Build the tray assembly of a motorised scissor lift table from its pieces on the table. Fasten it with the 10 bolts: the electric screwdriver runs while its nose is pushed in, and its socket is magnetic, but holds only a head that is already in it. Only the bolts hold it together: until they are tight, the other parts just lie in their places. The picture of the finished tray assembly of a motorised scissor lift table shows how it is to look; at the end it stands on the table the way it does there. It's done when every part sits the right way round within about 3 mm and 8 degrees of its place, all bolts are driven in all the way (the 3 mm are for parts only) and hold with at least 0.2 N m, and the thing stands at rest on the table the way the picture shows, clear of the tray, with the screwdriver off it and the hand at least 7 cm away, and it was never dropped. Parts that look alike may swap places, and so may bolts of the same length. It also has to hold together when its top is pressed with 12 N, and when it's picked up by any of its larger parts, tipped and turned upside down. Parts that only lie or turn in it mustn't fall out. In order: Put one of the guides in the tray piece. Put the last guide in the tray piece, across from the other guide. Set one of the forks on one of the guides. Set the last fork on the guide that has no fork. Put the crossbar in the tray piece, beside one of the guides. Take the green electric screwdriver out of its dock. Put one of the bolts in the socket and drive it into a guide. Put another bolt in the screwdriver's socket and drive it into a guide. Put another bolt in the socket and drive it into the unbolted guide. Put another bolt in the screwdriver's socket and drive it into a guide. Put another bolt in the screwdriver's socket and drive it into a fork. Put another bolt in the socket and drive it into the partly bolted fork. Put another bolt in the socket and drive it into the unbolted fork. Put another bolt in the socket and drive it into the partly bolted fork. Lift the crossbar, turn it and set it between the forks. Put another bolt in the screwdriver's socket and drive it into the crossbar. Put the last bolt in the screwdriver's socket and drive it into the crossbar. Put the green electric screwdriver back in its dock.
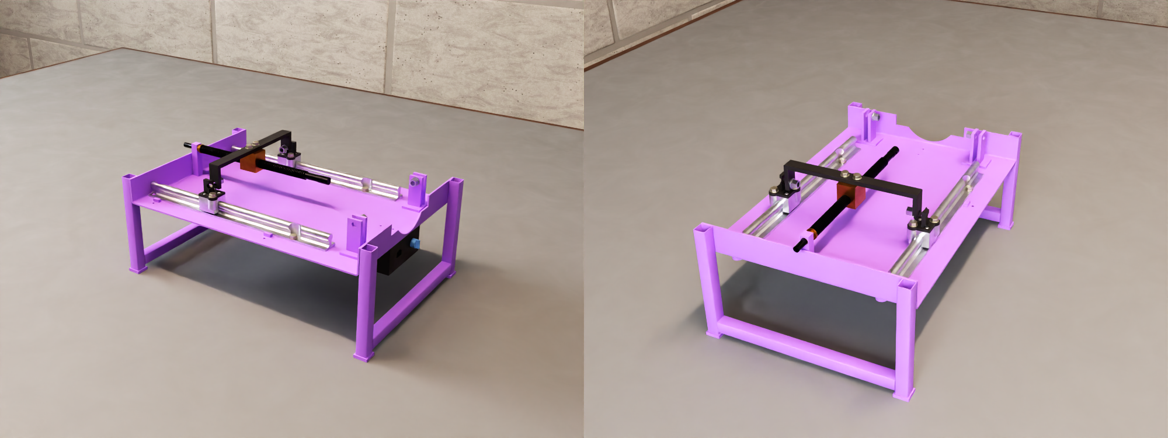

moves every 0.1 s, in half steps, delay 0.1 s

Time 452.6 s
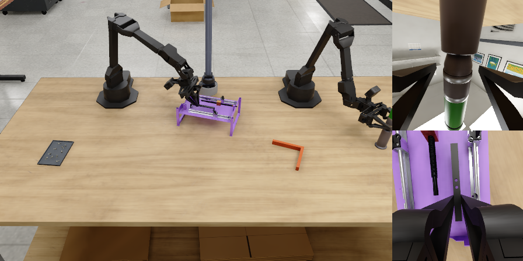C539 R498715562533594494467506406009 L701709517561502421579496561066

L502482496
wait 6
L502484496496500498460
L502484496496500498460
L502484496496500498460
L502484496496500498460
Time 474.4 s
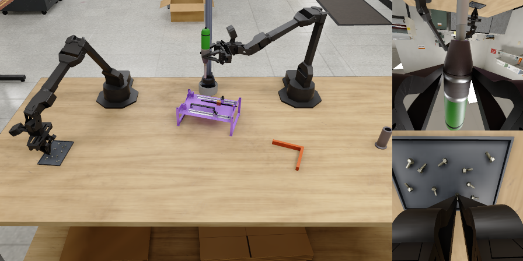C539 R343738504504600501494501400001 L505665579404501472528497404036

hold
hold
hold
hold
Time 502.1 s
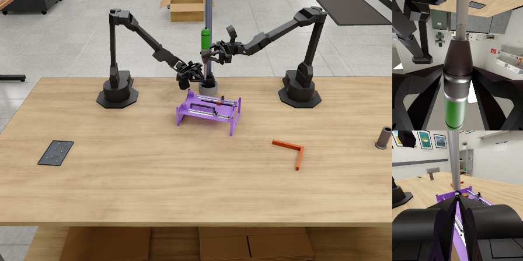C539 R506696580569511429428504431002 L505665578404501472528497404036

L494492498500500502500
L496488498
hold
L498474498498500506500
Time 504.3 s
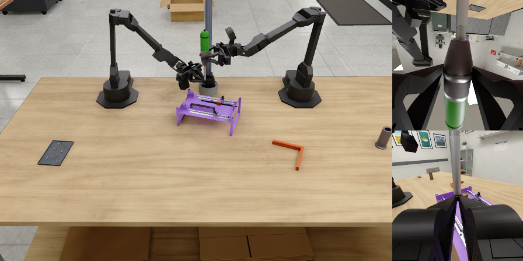C539 R506696580569511428428504431001 L504668578404503472527496404036

L498518498500500494500
hold
R508460504496498490500 L500506498500500498500
R506470504496500492500 L498490498500500502500
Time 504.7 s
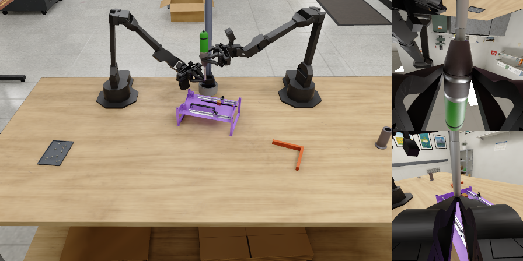C539 R506695579569511429428505431002 L504668578404504473527495404036

R504474504498500494500 L498484500500500504500
R506474502 L498482500
hold
L498484500
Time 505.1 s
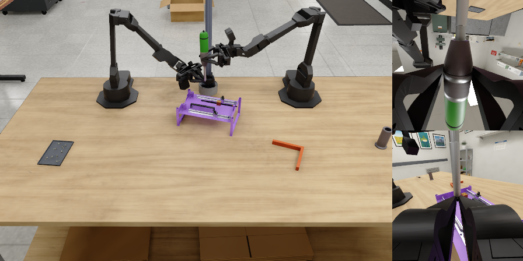C539 R506696579569511428428505431001 L504668578404504473527496404036

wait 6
L498484500500500504500
hold
hold
R506472502496498492500
hold
hold
hold
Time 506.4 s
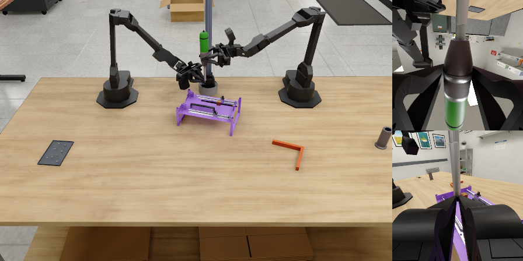C539 R506696579569511428428505431001 L504668578404504472527496404036

hold
hold
hold
hold
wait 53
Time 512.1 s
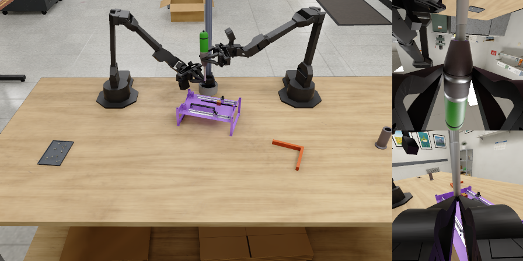C539 R506696579569511428428505431001 L504668578404504472527496404036

hold
hold
hold
hold
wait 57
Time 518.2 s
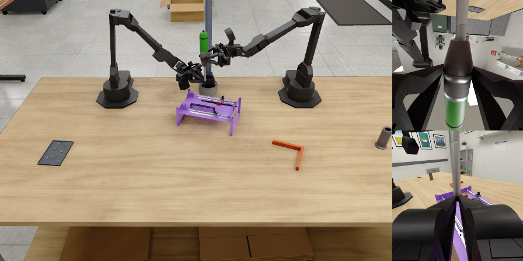C539 R506696579569511428428504431001 L504668578404504472527496404036

hold
L500482502
R504478502498500494500 L500474502498500506500
R504482502500500496514 L502468500498500508500
R504484502 L502466500
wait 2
R502482504
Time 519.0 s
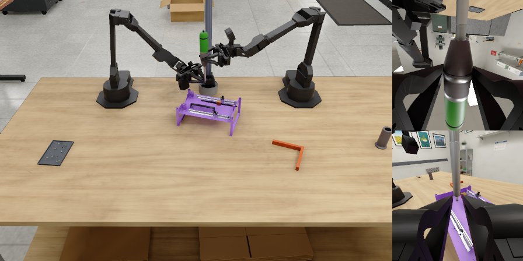C539 R506696579569511428428504431015 L504668578404504472527496404036

R492482512 L502466500
R479482525 L502468500
R461480539500496496500
R446474546502490496500 L502472500
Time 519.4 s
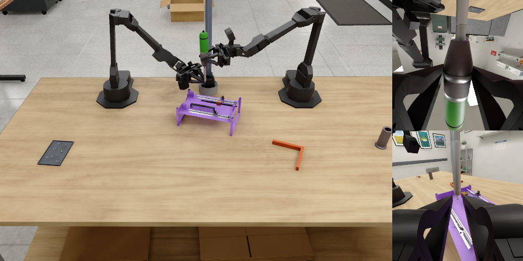C539 R505696581569512428428504431015 L504668578404504472527496404036

R429468544504472498500 L498492500
R415472539504458500500 L496518500
R403488539506446506500 L494548502
R397508540502446514500 L496560504498500508500
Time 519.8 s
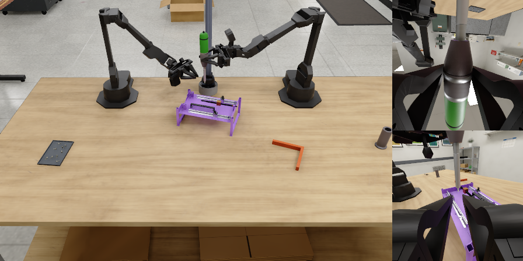C539 R493694588579514440439505421015 L504671577404503472528496404036

R401524537501452518500 L500556504
R415532535499462516500 L500546504498498510500
R437530526498474512500 L502534500
R455524522498482510500 L500522500
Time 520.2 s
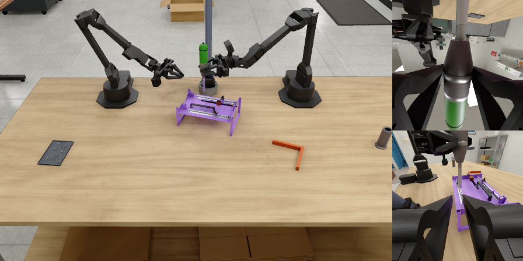C539 R478698594590522462460502408015 L504684578404502472528496404036

L500506500
R486502506498494502500
R498494502 L500474500498500508500
L500464500496500510500
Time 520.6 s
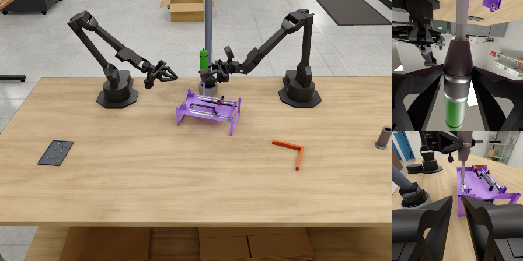C539 R474701596591526467466500406015 L504688578404502471529496404036

L500462500
R502490500500500496500
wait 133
R504490500
hold
hold
hold
hold
hold
hold
hold
hold
hold
hold
hold
hold
hold
hold
hold
hold
hold
hold
hold
hold
hold
hold
hold
hold
hold
hold
hold
hold
hold
hold
hold
hold
hold
hold
hold
hold
hold
hold
hold
hold
hold
hold
hold
hold
hold
hold
hold
hold
hold
hold
hold
hold
hold
hold
hold
hold
hold
hold
hold
hold
hold
hold
hold
hold
hold
hold
hold
hold
hold
hold
hold
hold
hold
hold
hold
hold
hold
hold
hold
hold
hold
hold
hold
hold
hold
hold
hold
hold
hold
L498464498
L496472498498500508500
L494480496
hold
